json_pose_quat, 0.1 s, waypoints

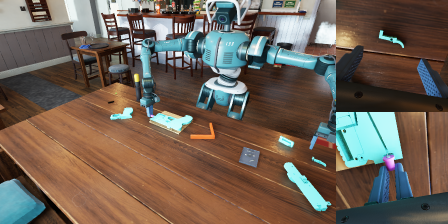R 506 -252 806, 3 1 -100, 100 0 3, 11. L 350 634 839, 0 0 -100, 9 100 0, 89. Base. Camera 1281 476 1443, -69 -52 -51, -59 81 -3
{"right": {"position": [0.506, -0.252, 0.806], "rotation": [0.006, 0.705, 0.709, 0.012], "gripper": 0.011}, "left": {"position": [0.350, 0.634, 0.839], "rotation": [0.001, -0.043, -0.999, 0.001], "gripper": 0.089}, "base": [0.000, 0.000, 0.000]}

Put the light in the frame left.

{"right": {"position": [0.506, -0.252, 0.803], "rotation": [0.006, 0.705, 0.709, 0.011], "gripper": 0.000}, "left": {"position": [0.349, 0.634, 0.838], "rotation": [-0.001, -0.044, -0.999, 0.003]}}
